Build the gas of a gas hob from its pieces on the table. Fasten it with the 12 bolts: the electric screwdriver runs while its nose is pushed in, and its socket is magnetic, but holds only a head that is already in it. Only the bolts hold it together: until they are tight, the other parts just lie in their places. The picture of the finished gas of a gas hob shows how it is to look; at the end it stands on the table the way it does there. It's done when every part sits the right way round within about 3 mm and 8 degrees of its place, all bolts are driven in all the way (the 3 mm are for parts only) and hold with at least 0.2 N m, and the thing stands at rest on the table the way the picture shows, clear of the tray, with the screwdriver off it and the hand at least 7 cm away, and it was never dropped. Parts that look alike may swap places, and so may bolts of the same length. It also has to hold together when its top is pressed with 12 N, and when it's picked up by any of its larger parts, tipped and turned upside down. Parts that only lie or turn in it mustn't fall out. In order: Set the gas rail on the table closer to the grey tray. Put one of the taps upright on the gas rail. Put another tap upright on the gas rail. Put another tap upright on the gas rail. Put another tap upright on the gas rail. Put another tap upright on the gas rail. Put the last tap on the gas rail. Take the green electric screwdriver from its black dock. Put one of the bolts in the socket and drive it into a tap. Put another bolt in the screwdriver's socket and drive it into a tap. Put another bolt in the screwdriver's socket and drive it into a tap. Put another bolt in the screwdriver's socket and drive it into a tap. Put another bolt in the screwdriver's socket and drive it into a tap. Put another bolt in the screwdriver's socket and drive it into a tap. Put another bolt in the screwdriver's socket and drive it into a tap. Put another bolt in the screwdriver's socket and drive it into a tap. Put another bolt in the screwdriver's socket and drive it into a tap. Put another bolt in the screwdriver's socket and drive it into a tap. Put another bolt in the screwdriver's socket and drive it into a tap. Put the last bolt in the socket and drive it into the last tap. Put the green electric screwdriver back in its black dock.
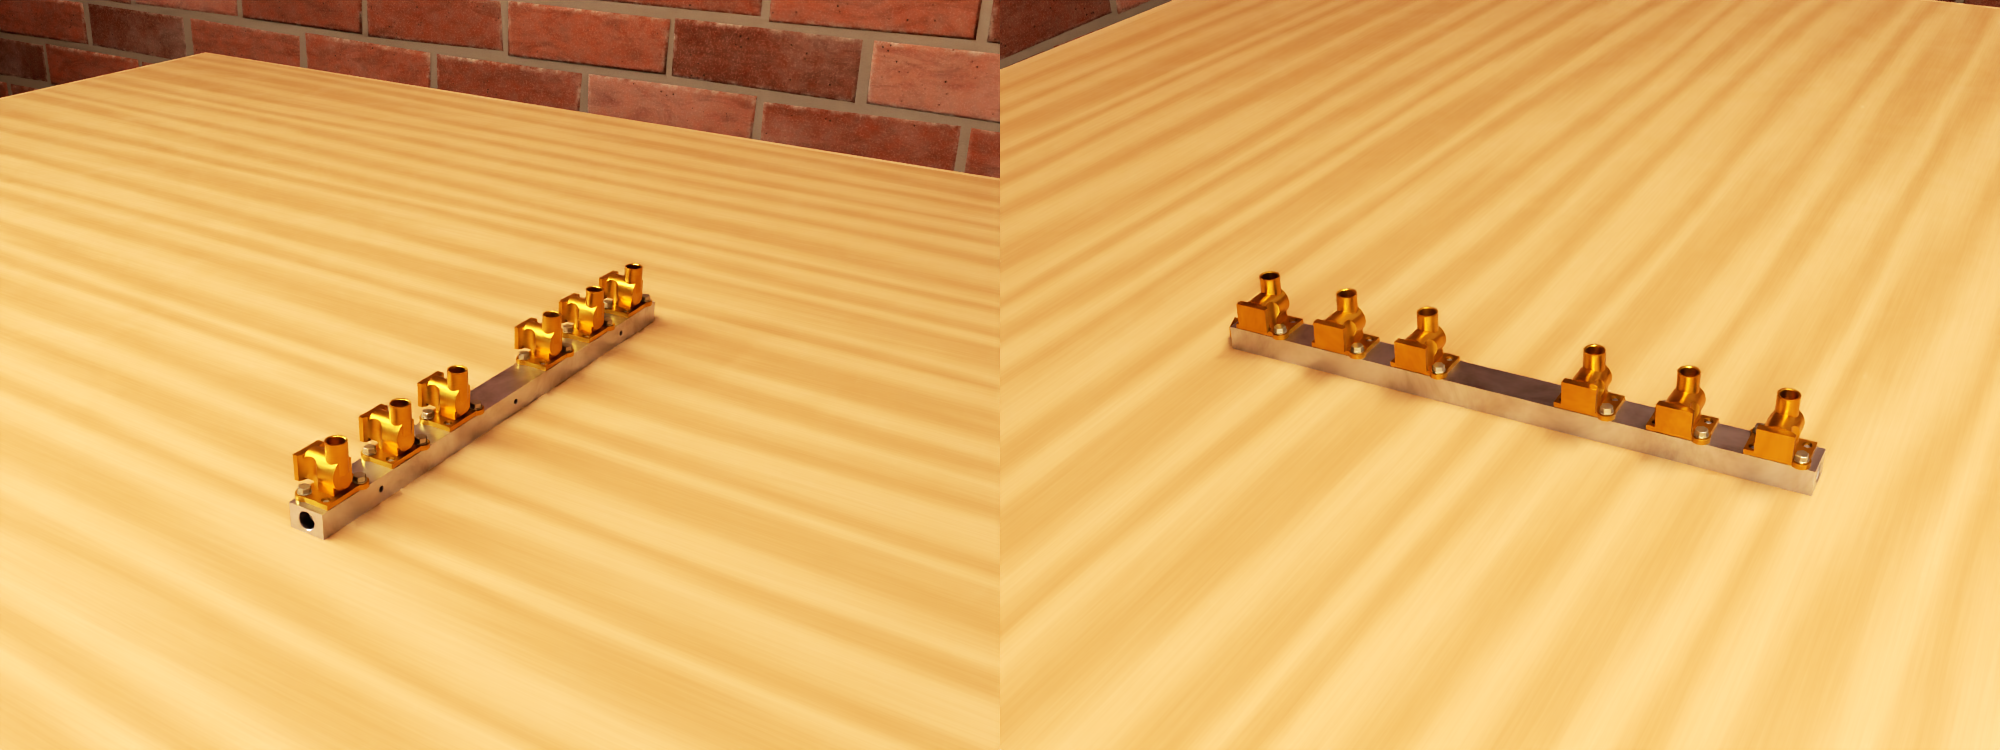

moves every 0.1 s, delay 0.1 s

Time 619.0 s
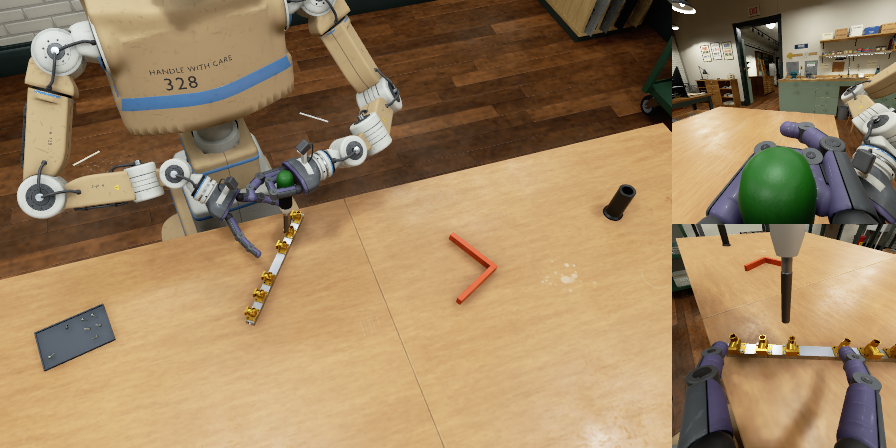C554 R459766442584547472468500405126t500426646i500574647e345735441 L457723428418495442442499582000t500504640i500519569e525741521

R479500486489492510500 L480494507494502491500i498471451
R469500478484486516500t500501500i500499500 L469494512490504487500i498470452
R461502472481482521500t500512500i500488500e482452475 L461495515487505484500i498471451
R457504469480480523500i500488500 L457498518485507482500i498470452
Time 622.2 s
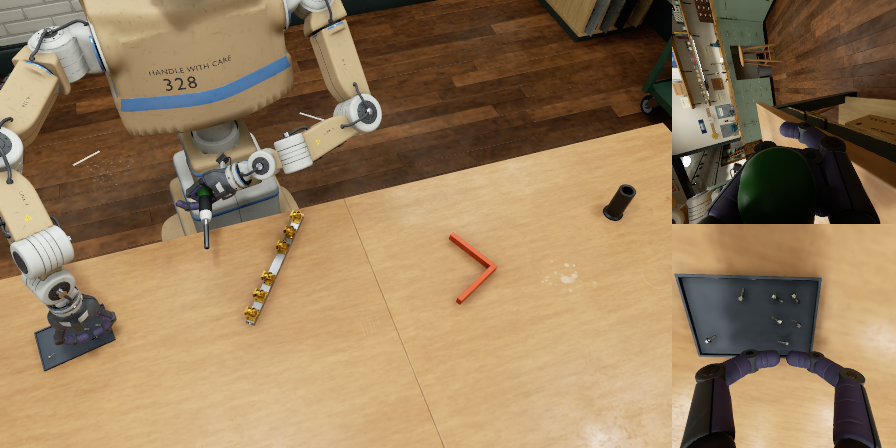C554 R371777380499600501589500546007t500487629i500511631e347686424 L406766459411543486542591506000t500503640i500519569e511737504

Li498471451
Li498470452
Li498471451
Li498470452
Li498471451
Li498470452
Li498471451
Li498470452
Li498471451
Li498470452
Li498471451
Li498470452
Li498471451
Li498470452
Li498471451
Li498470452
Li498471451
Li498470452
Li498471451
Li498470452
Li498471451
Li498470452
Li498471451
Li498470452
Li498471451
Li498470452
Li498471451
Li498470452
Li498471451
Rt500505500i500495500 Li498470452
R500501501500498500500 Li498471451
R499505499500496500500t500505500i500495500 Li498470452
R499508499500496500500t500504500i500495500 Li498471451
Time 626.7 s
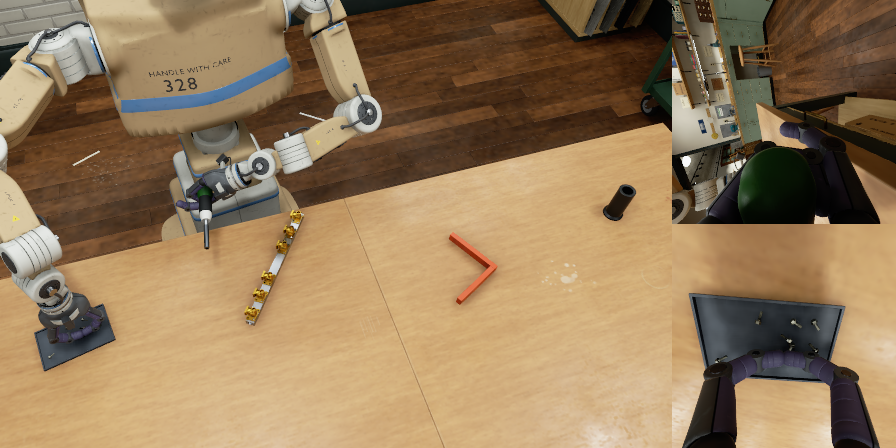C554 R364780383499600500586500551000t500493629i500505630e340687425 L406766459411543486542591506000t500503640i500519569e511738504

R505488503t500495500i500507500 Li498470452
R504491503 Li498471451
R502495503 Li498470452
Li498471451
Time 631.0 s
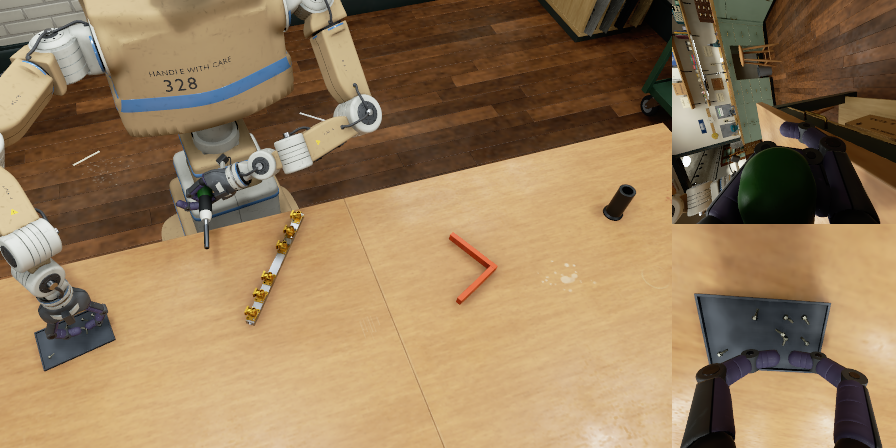C554 R366777383499600501588500548008t500488630i500512630e339685425 L406766459411543486542591506000t500503640i500519569e511738504

R498507505500525500500 Li498471451
R499507504500519500500 Li498470452
R500507503500511500500 Li498471451
R500505502 Li498470452
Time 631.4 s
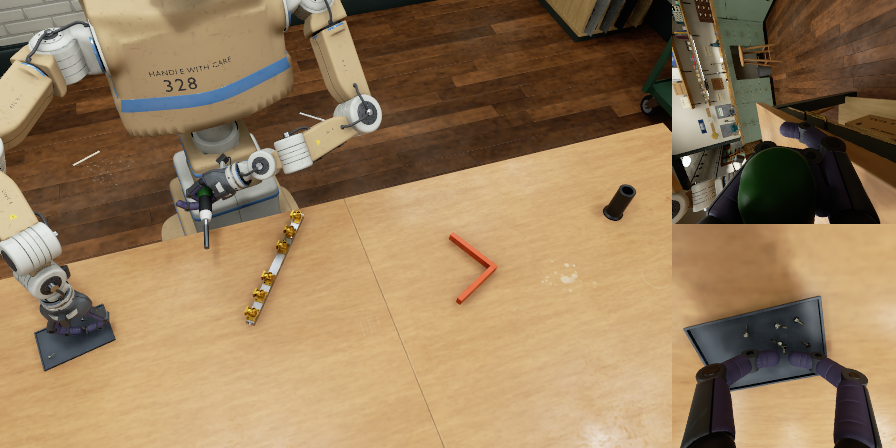C554 R365780384500600501598500520008t500488630i500512630e338688425 L406766459411543486542590506000t500503640i500519569e511738504

R501503502 Li498471451
R501500502499500500500 Li498470452
Rt500500501 Li498471451
Ri500500501 Li498470452
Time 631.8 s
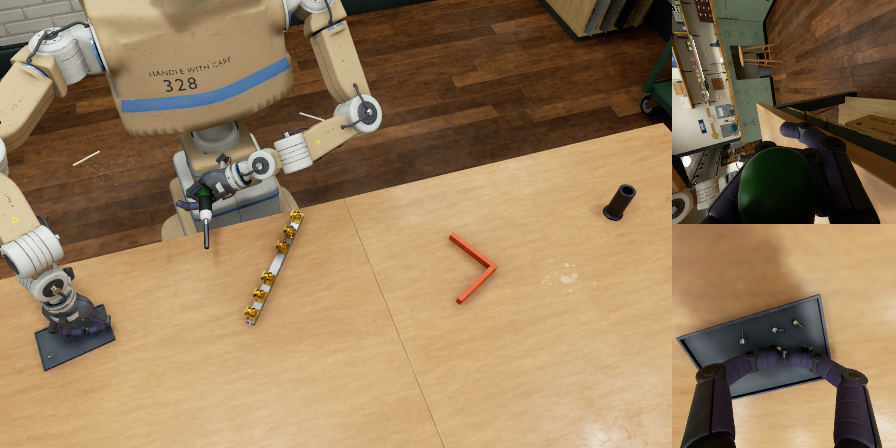C554 R365782385500600501599500516008t500488629i500512630e338689425 L406766459411543486542591506000t500503640i500519569e511738504

Li498471451
Li498470452
Rt500499501 Li498471451
Li498470452
R500500502t500501501i500498501 Li498471451
Rt500502499i500497499 Li498470452
Rt500504498i500494497 Li498471451
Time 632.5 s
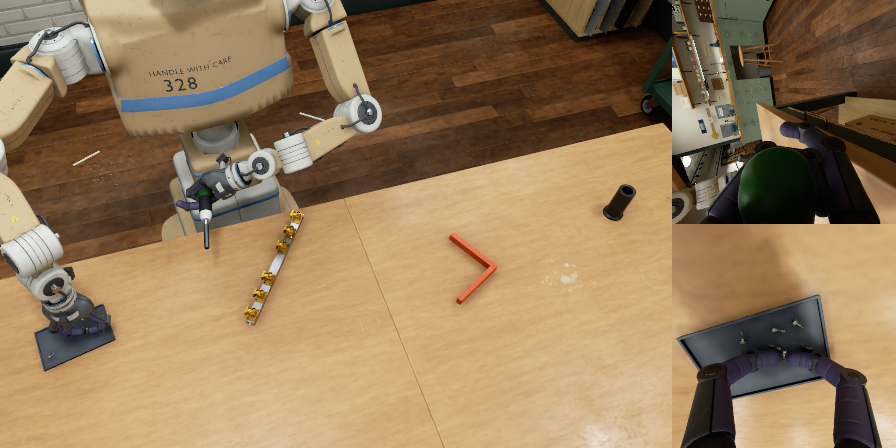C554 R365782385500600500599500516006t500488630i500511631e338689425 L406766459411543486542591506000t500503640i500519569e511738504

Rt500505497i500493496 Li498470452
R501500501 Li498471451
Rt500498502i500503502 Li498470452
Ri500502502 Li498471451
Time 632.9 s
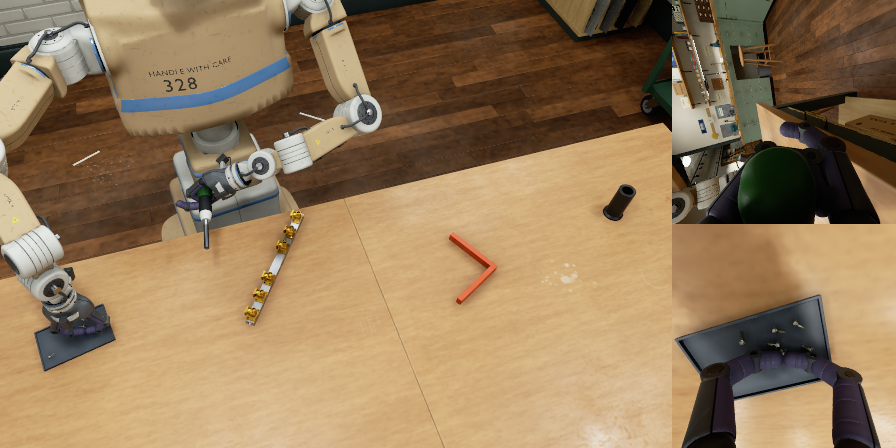C554 R365783385500600500599500516000t500492628i500507628e338690425 L406766459411543486542591506000t500503640i500519569e511738504

R500500502t500499501i500499501 Li498470452
Rt500502500i500496499 Li498471451
Rt500503499i500494497 L500498501i498470452
Li498471451
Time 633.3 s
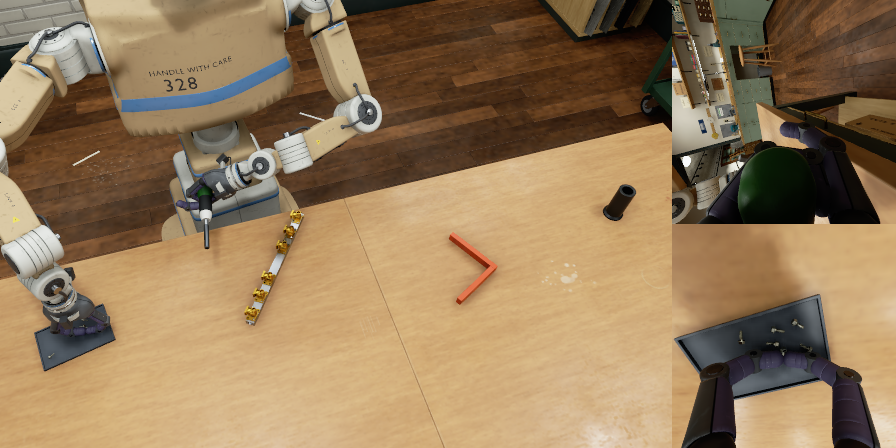C554 R365783385500600500599500516000t500492628i500506629e338690425 L406766459411543486542591506000t500503640i500519569e511738504

Rt500503499i500494498 Li498470452
Li498471451
Li498470452
Li498471451
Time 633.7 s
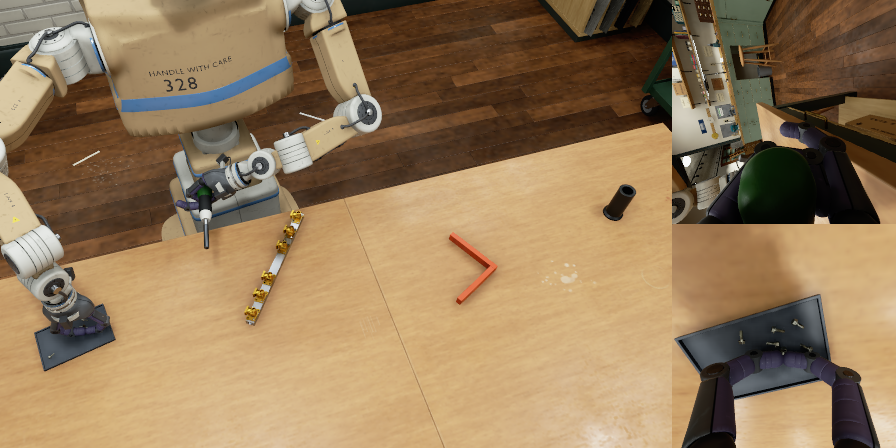C554 R365783385500600500599500516000t500492628i500506629e338690425 L406766459411543486542591506000t500503640i500519569e511738504

Rt500504499i500494497 Li498470452
Li498471451
Re502517501 Li498470452
Li498471451
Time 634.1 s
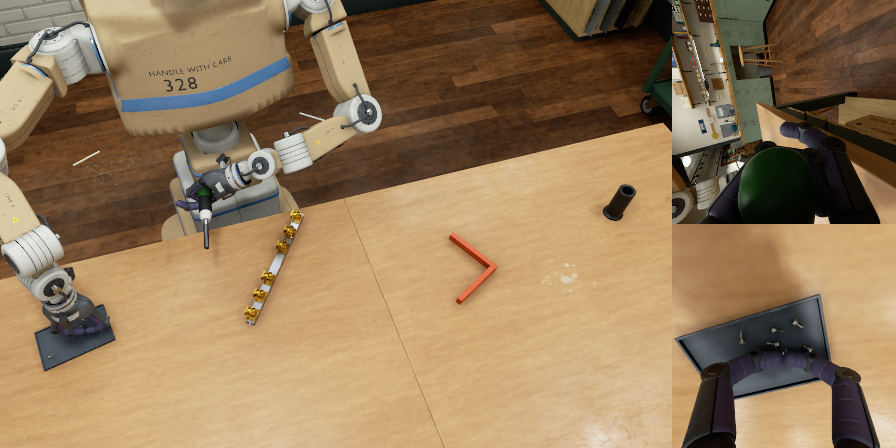C554 R365782384500600500599500517000t500492629i500506629e338690425 L406766459411543486542591506000t500503640i500519568e511738504

Li498470452
R499498503t500506497i500490494 Li498471451
R499495502t500506496i500488493 Li498470452
R500491502t500507496 Li498471451
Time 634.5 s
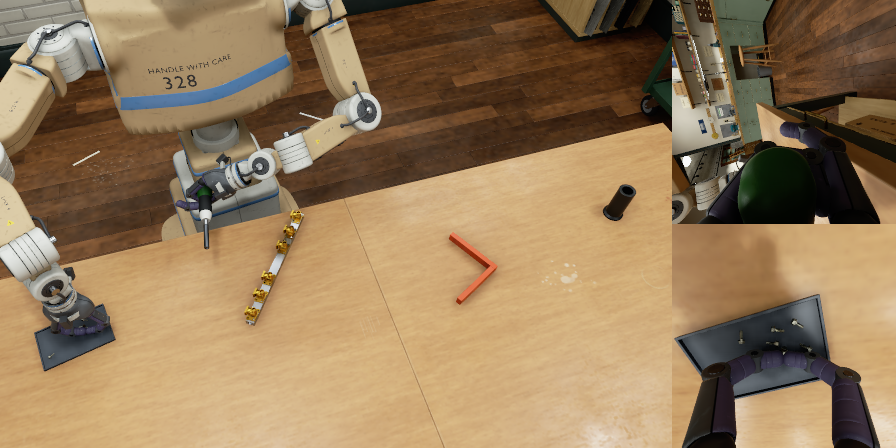C554 R365782385500600500599500516000t500492629i500506629e338693426 L406766459411543486542591506000t500503640i500519568e511737505

R501489502i500487492e503491498 Li498470452
R506487504 Li498471451
R514484506e508487497 Li498470452
R525484510e514484496 Li498471451
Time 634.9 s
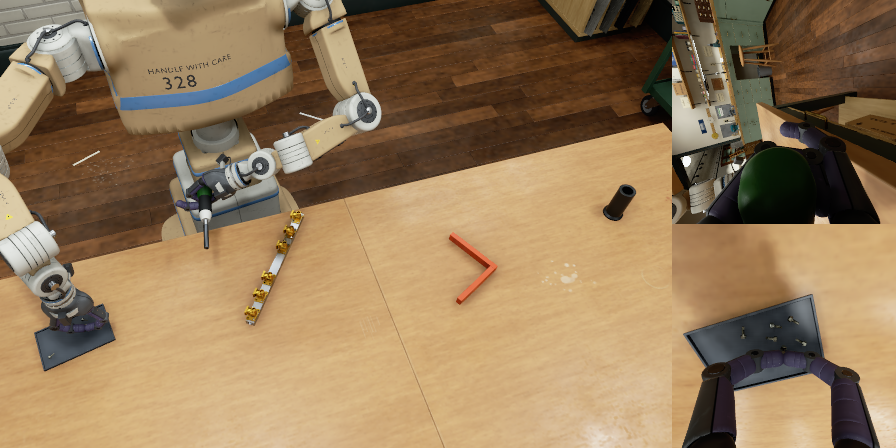C554 R366778385500600500599500516000t500492629i500506630e337690425 L406766459411543486542591506000t500503640i500519568e511737505

R536484514t500508495e522481496 Li498470452
R543484517501501500500 Li498471451e499498498
R546485519e530487497 Li498470452
R544489519e532487498 Li498471451e500502498
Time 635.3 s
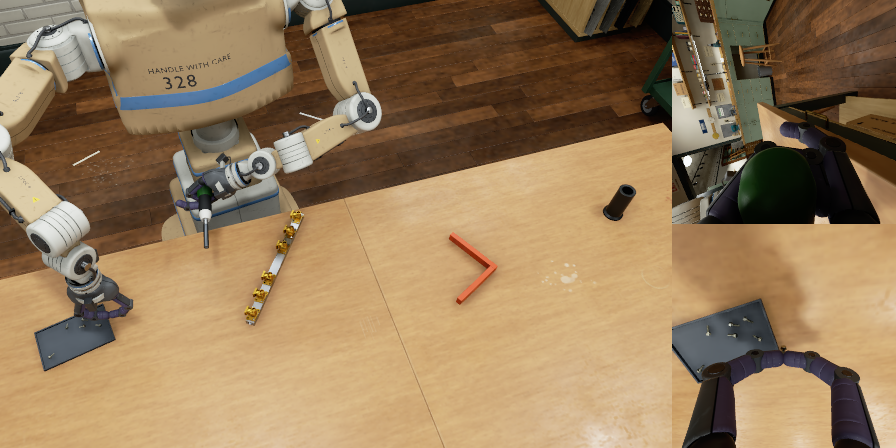C554 R382772390500600501599500516000t500492629i500506630e344683424 L406766459411543486542591506000t500504640i500519568e511737504

R544484517 Li498470452
R546483517 Li498471451
R544488519500501500500e538491503 Li498470452
R545486517t500505497i500491494 Li498471451e500499498
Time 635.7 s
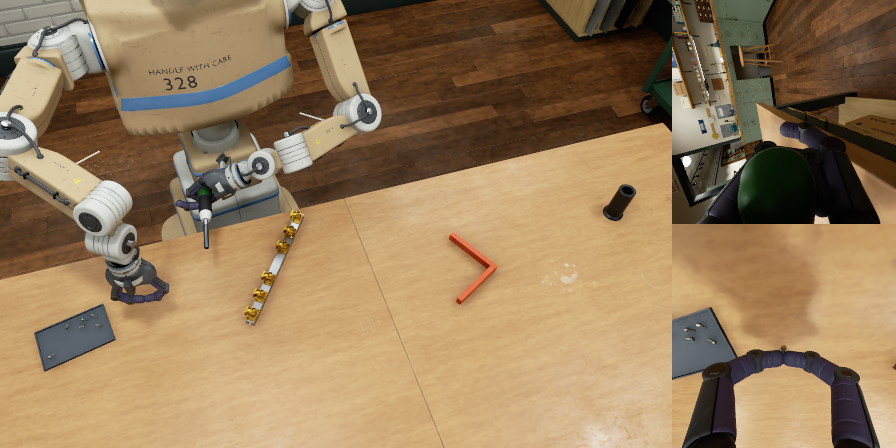C554 R400767397500600501599500515000t500493629i500506630e357679424 L406766459411542486542591506000t500504640i500519568e511737504

R547485517t500502498i500494496e542491508 Li498470452
R544489518t500501499i500496497 Li498471451
R545484517e542488514 Li498470452
R540488519 Li498471451
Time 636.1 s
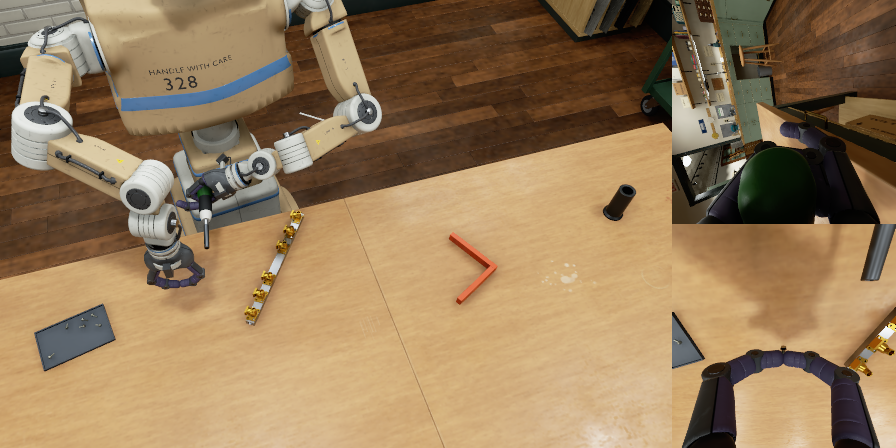C554 R419762403499600501599500514000t500492629i500505630e372675426 L406766459410542486542591506000t500504640i500519568e511737504

R531489517t500502499 Li498470452
R519492514 Li498471451
R508496510 Li498470452
L500498498i498471451
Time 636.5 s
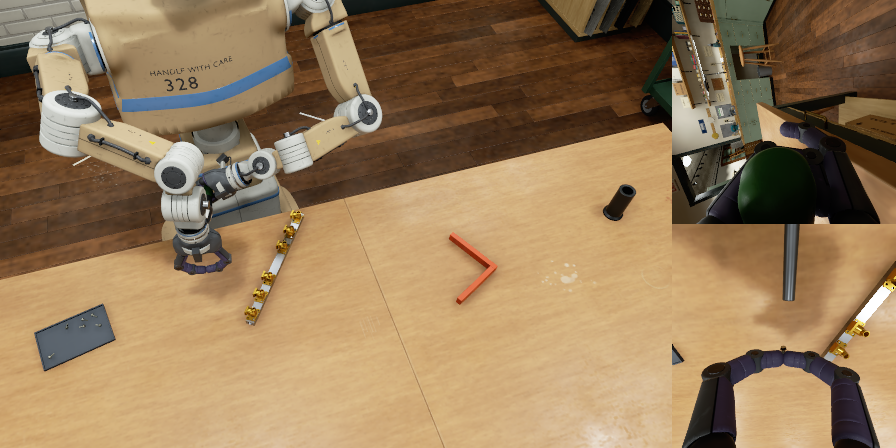C554 R430759409499600501599500514000t500492629i500505630e384672431 L406766459410542486542591506000t500504640i500519568e511738504

R499499502 L501498494i498470452
R499499501500501500500 L502498487i498471451
L503498482i498470452
L503498482i498471451
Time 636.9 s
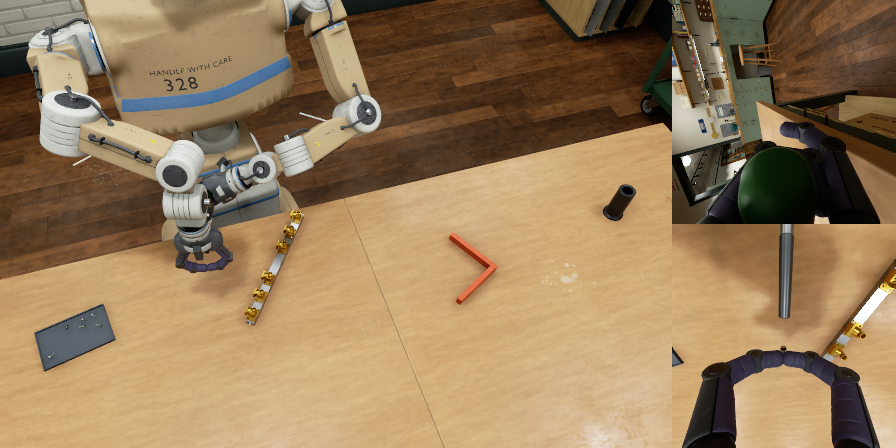C554 R431759409500600501599500514000t500493629i500505629e384672431 L406766456410542486542591506000t500504640i500519568e510737503

Rt500502500 L502498486i498470452
R499498502 L501498492i498471451
L501498497499500499500i498470452
Ri500495497 Li498471451
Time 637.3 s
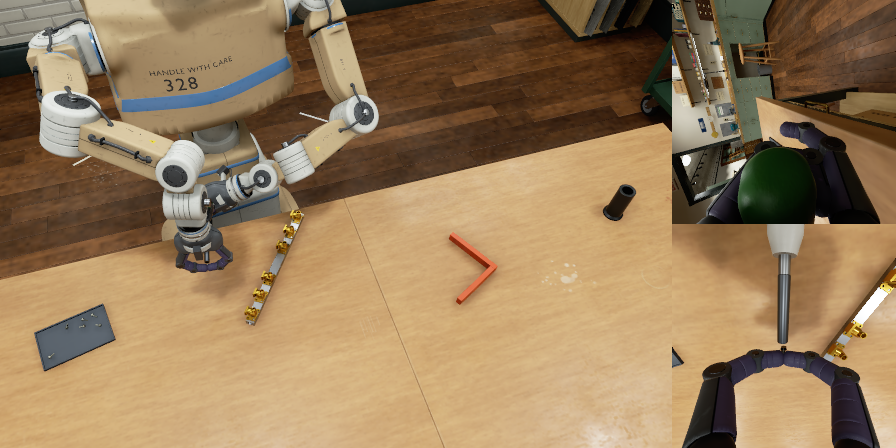C554 R430759409500600501599500514000t500493629i500506630e384672431 L407765450410542486542591506000t500504640i500519568e509734499

Li498470452
Li498471451
Li498470452
Li498471451
Li498470452
Li498471451
Li498470452
Li498471451
Li498470452
Li498471451
Li498470452
Li498471451
Li498470452
Li498471451
Li498470452
Li498471451
Li498470452
Li498471451
Li498470452
Li498471451
Li498470452
Li498471451
Li498470452
Li498471451
Li498470452
Li498471451
L500499499i498470452
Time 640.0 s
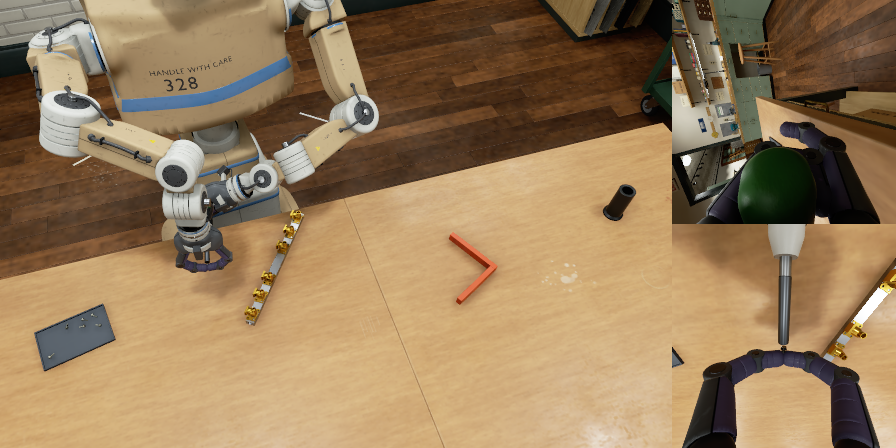C554 R430759409500600501599500514000t500493629i500505630e384672431 L407766450411542486542591506000t500504640i500519568e509734499

L500499497i498471451
L501499495i498470452
L501498494i498471451
L501498493i498470452
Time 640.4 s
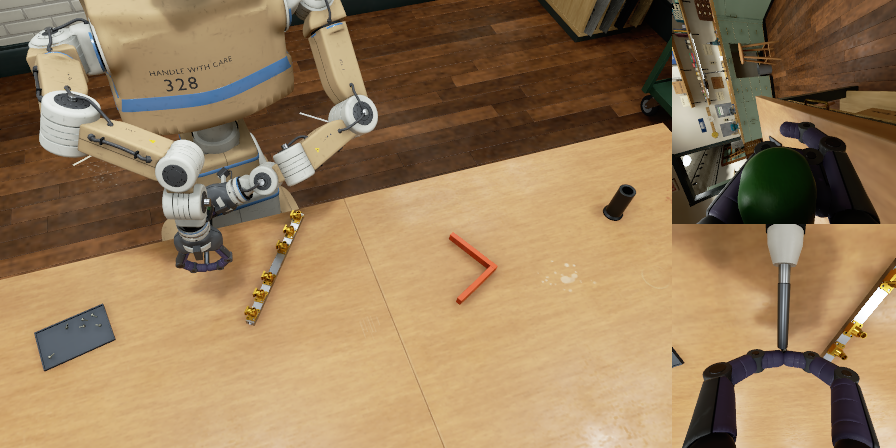C554 R430759409500600501599500514000t500493629i500505630e384672431 L407766448410542486542591506000t500504640i500519568e508734499

L501498494i498471451
L501498494i498470452
L502498495i498471451
Li498470452
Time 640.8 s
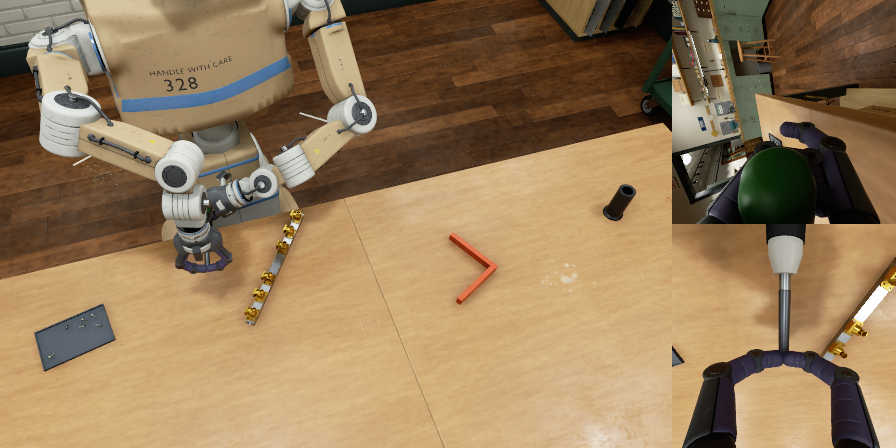C554 R430759409500600501599500513000t500493629i500505630e384672431 L407766446411543485542591506000t500504640i500519568e507733498

Li498471451
Li498470452
L500497500i498471451
L500497502i498470452
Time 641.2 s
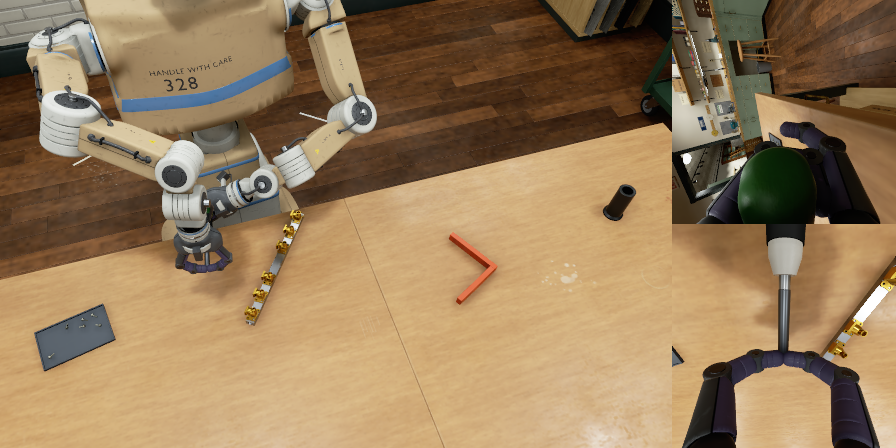C554 R430759409500600500599500514000t500493629i500505630e384672431 L408766446411543485542590506000t500504640i500519568e507733498

Rt500502499i500494496 L500498503i498471451
L500498503i498470452
Rt500503499i500493496 L500498503i498471451
Rt500504498i500493495 Li498470452
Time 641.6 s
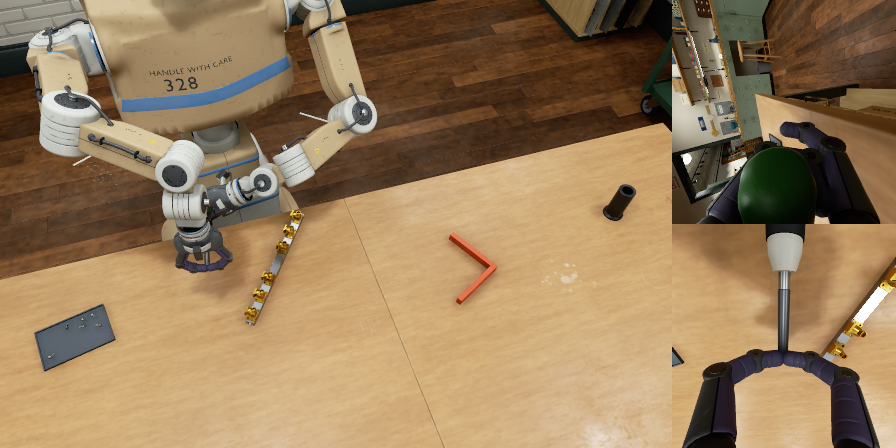C554 R430759409500600501599500514000t500493630i500505630e384672431 L407766447411542485542591506000t500504640i500519568e508733498

Ri500492495 Li498471451
Rt500505497i500491494 Li498470452
Ri500490493 Li498471451
Li498470452
Rt500506496i500489492 Li498471451
Ri500488492 Li498470452
Rt500507496i500487491 Li498471451
Li498470452
Rt500508495i500486490 Li498471451
Ri500485489 Li498470452
Rt500509495 Li498471451
Rt500509494i500484488 Li498470452
Rt500510494 Li498471451
Ri500483487 Li498470452
Li498471451
Rt500507496i500487491 Li498470452
Rt500504497i500490493 Li498471451
Rt500502499i500494496 Li498470452
Li498471451
Rt500502499 Li498470452
Li498471451
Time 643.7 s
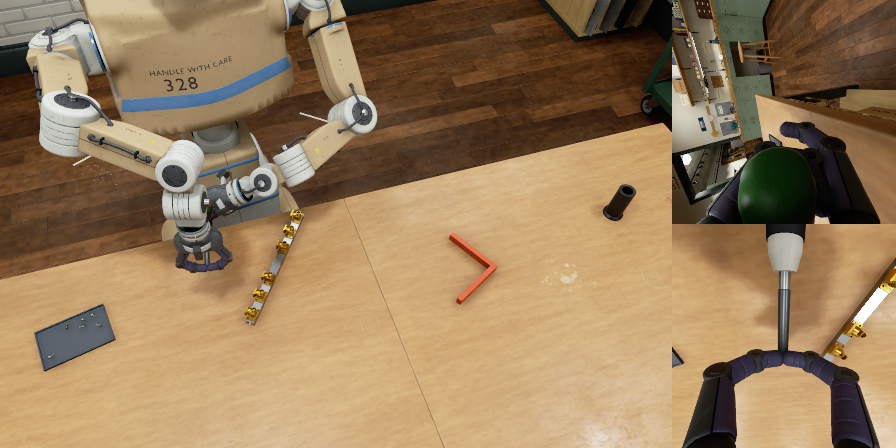C554 R430759409500600501599500514000t500493630i500505630e384672431 L407766447411542486542591506000t500504640i500519568e508733498

Rt500503498i500493495 Li498470452
Rt500504498i500492495 Li498471451
Ri500491494 Li498470452
Rt500505497i500491493 Li498471451
Ri500490493 Li498470452
Ri500489492 Li498471451
Rt500506497i500488492 Li498470452
Rt500507496i500488491 Li498471451
Ri500487491 Li498470452
Rt500508495i500486490 Li498471451
Ri500486489 Li498470452
Ri500485489 Li498471451
Rt500509494i500484488 Li498470452
Li498471451
Li498470452
Rt500505497i500492494 Li498471451
Rt500499500i500500501 Li498470452
Rt500497500i500502500 Li498471451
Rt500495500i500505500 Li498470452
Rt500488501i500514500 Li498471451
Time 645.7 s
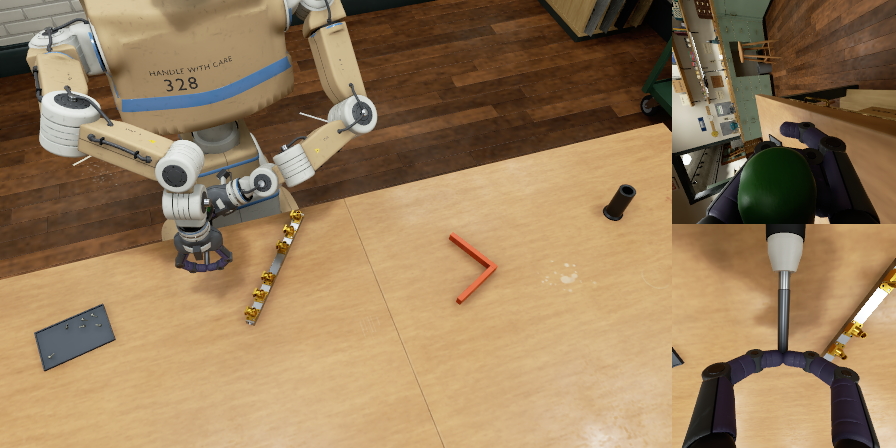C554 R430759409500600501599500514000t500491630i500506630e384672431 L407766447411542486542591506000t500504640i500519568e508733498

Rt500485502 Li498470452
Rt500490500 Li498471451
Rt500498499 Li498470452
Rt500502499i500501500 Li498471451
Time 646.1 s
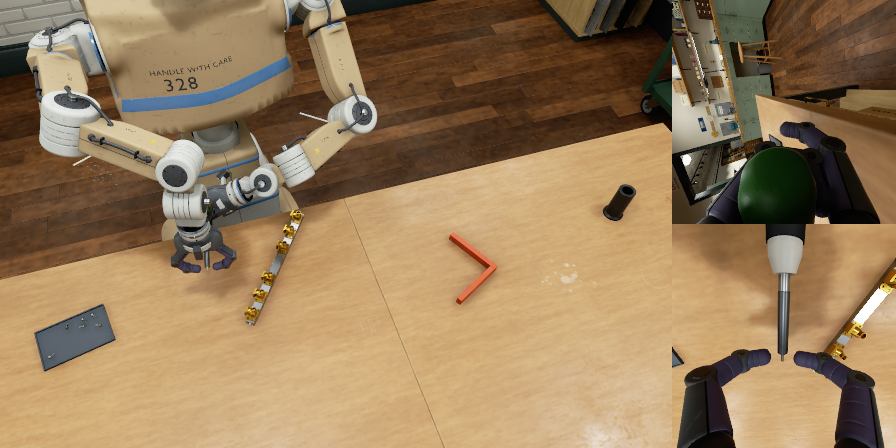C554 R430759409500600501599500514024t500478631i500518630e384672431 L407766447411542486542591506000t500504640i500519568e508733498

Li498470452
Li498471451
Li498470452
L501496505501499500500i498471451
L501493510503498501500i498470452
R500499500501501498500 L503484517507494503500i498471451
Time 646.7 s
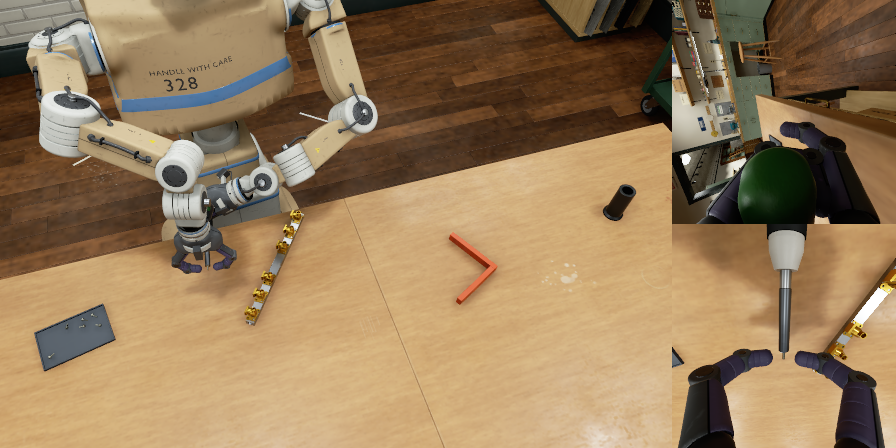C554 R430759409500600501599500514022t500480630i500519630e384672431 L408765448410542486541591508000t500504640i500519568e508733498

R500499497502503496500 L505473523513489507500i498470452
R499499496505509489500 L510462524519485511500i498471451
R498499499509516481500t500499500i500502500 L515456519523482514500i498470452e519508524
R496500503513523474500t500487502i500513501 L519452511526481516500i498471451
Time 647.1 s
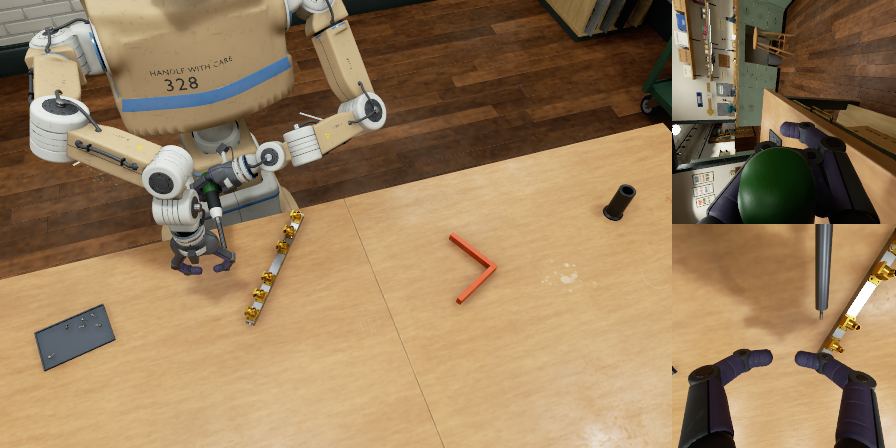C554 R431759408510599505599490505022t500480630i500519630e379673429 L411754456409536479528590533000t500504640i500519568e514738506

R497500509517528470500t500486507i500521514 L522452502527481518500i498470452
R498501513520531470500t500489501i500511501e422542496 L526455492527483520500i498471451
R501502516523532473500t500493506i500516513 L529460483527484521500i498470452
R507503520525534476500t500481511i500518507 L532466475526485521500i498471451
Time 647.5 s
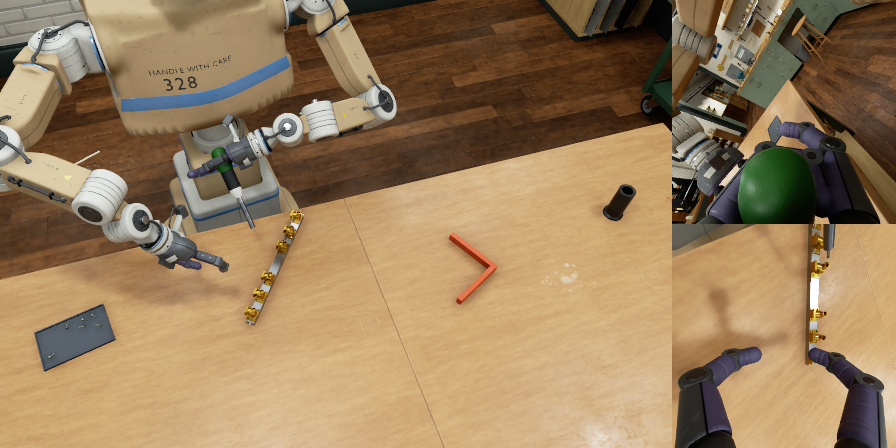C554 R431759412551585514581457461051t500467634i500534638e349686423 L421735455409523466493573568000t500504640i500519568e521739514

R513504524526535479500t500471512i500532509 L532474469524487520500i498470452
R519506528528537481500t500468508i500528503 L534481464523488520500i498471451
R526508532528538484500e485542516 L535487461522489520500i498470452
R532509535527538486500t500486500i500511499 L535493461520490520500i498471451
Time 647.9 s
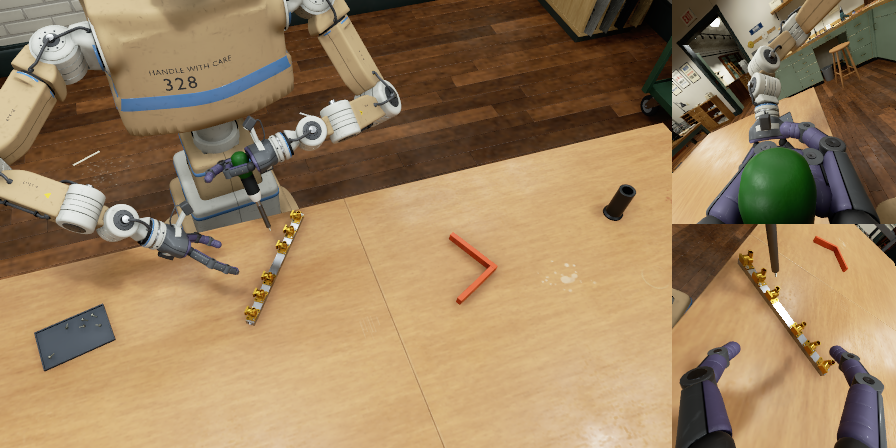C554 R438761420578562508538463415115t500435647i500567647e332704429 L434726441411511455463539584000t500504640i500519568e524738516

R537510537525540486500t500493499 L535497461519491519500i498470452
R535511534521537487500i500503500 L530503467516493516500i498471451
R529512529516531490500e526552523 L523507474512495512500i498470452
R520512520510522493500 L514510485507497508500i498471451
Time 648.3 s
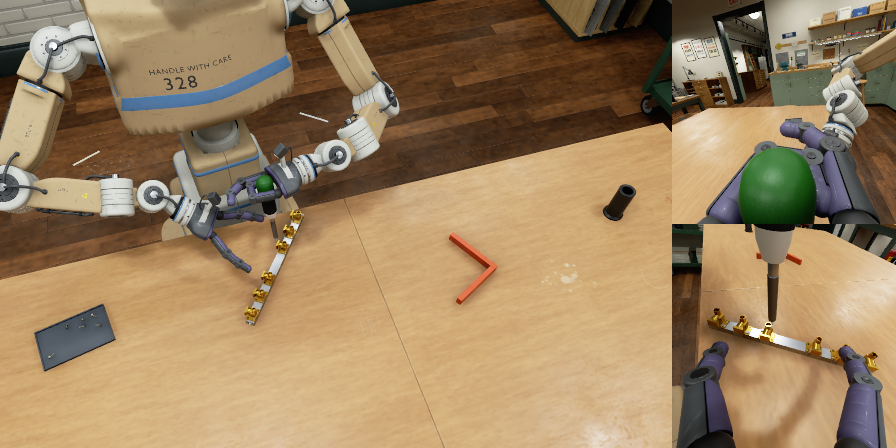C554 R452766433586549482485492402126t500426646i500574646e335723436 L447726426415501448448505585000t500504640i500519568e523738515

R511511513506513496500 L507510493i498470452
R504507507502506498500 L502506499501499500500i498471451
L499501501501499499500i498470452
L499499501i498471451
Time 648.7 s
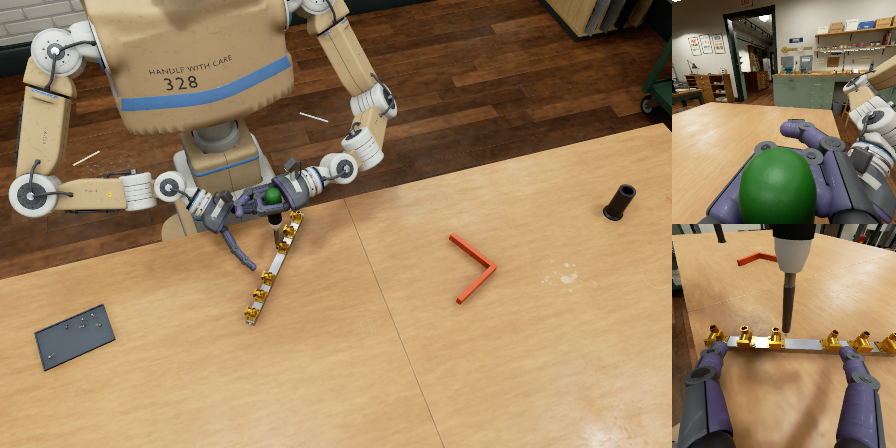C554 R456770436584546472468500405126t500425646i500574647e341735442 L450730423416499446446498584000t500504640i500519568e521739514

R500499501500500500500 Li498470452
Li498471451
Li498470452
Li498471451
Li498470452
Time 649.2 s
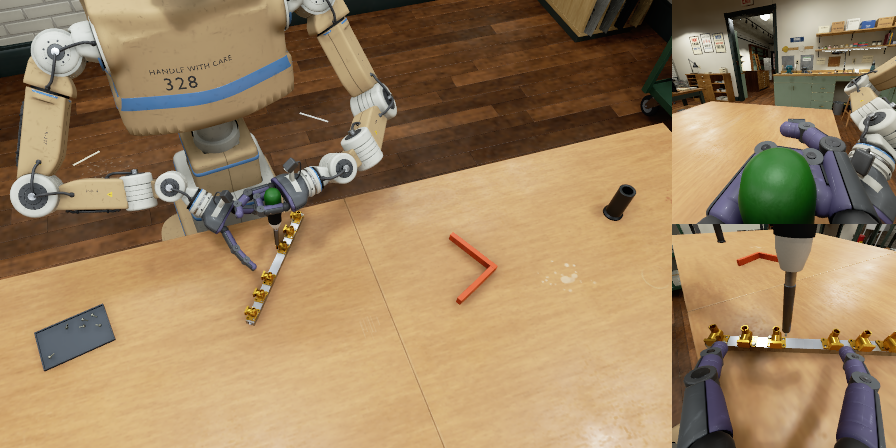C554 R457770437584546472468500405126t500425646i500574647e341735443 L450730423416499446446498584000t500504640i500519568e521739514

Li498471451
Li498470452
Li498471451
Li498470452
Li498471451
Li498470452
Li498471451
Li498470452
Li498471451
Li498470452
Li498471451
Li498470452
Li498471451
Li498470452
Li498471451
Li498470452
Li498471451
Li498470452
Li498471451
Li498470452
Li498471451
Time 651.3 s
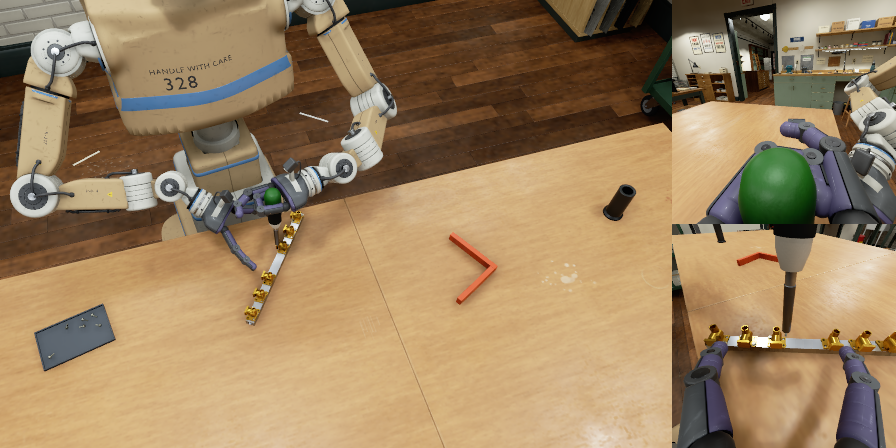C554 R457770437584546472468500405126t500425646i500574647e341735442 L450730423416499446446498584000t500504640i500519568e521739514

Li498470452
Li498471451
Li498470452
Li498471451
Li498470452
Li498471451
Li498470452
Li498471451
Li498470452
Li498471451
Li498470452
Li498471451
Li498470452
Li498471451
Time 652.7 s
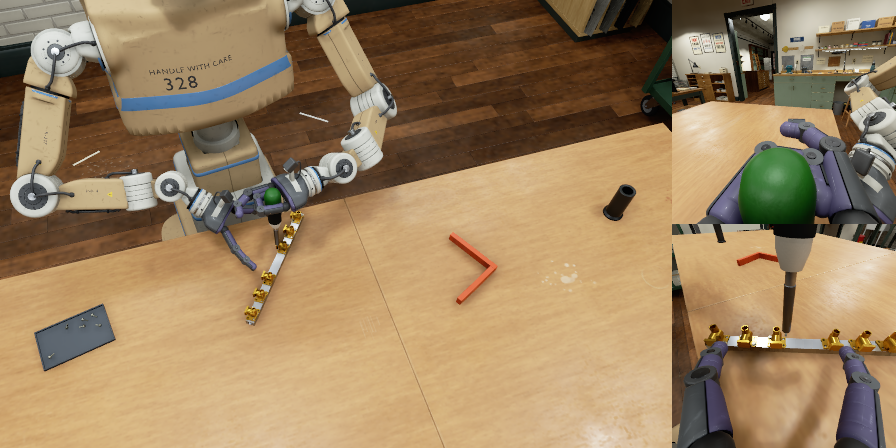C554 R457770437584547472468500405126t500425646i500574647e341735442 L450730423416499446446498584000t500504640i500519568e521739514

Li498470452
Li498471451
Li498470452
Li498471451
Li498470452
Li498471451
Li498470452
Li498471451
Li498470452
Li498471451
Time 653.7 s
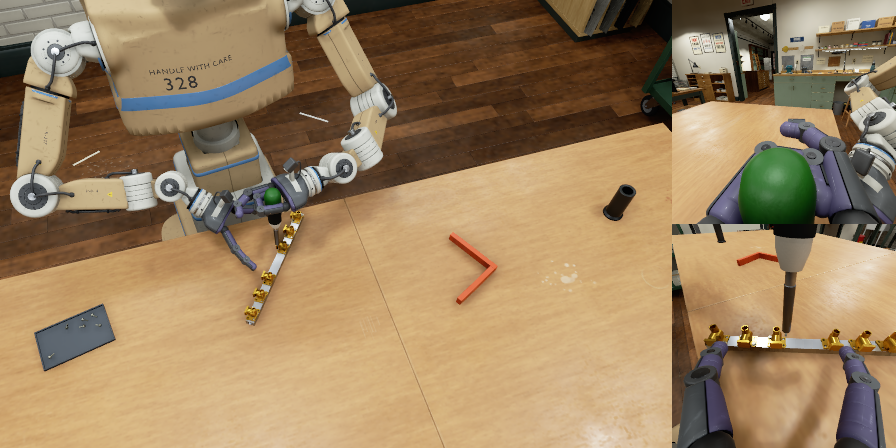C554 R457770437584546472468500405126t500425646i500574647e341735442 L450730423416499446446498584000t500504640i500519568e521739514

Li498470452
Li498471451
Li498470452
Li498471451
Li498470452
Li498471451
Li498470452
Li498471451
Li498470452
Li498471451
Li498470452
Li498471451
Li498470452
Li498471451
Li498470452
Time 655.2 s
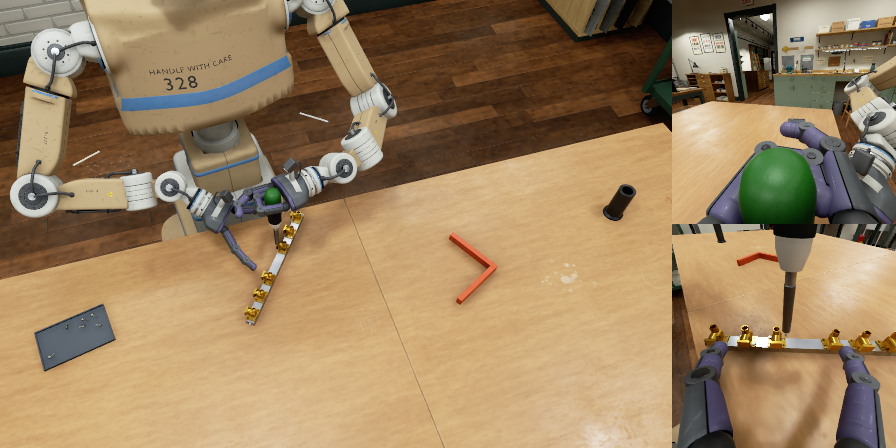C554 R457770437584547472468500405126t500425646i500574647e341735442 L450730423416499446446498584000t500504640i500519568e521739514

Li498471451
Li498470452
Li498471451
Li498470452
Li498471451
Li498470452
Li498471451
Li498470452
L500499501i498471451
L500501501i498470452
L500504502i498471451
